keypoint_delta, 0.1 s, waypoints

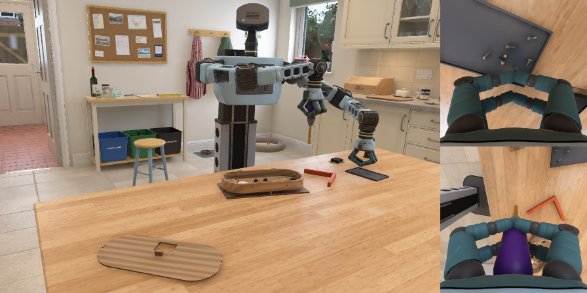R 404 241 1484, -1 100 4, 49 4 -87, 0, tips 19 -8 106, 19 8 105, -19 11 106, -19 -11 106. L 642 454 1458, -2 100 -2, -82 0 58, 0, tips 19 5 109, 19 -5 108, -19 -5 110, -19 5 106. Base. Camera 1228, 1 25 97, 100 -2 0

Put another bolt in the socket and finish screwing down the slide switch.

R500499500501500500501500501t500507495i500490491m500487490r500512490 L500496499500500501500500501t500493494i500511492m500512489r500492495 B500500500
